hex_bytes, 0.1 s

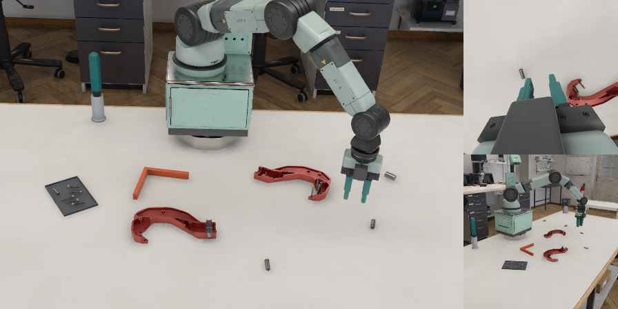R 373 990 1307, 0 100 1, -97 0 26, 34. Camera 1091, 3 56 83, 100 -5 0

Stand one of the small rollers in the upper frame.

7CD749882800800800AE1
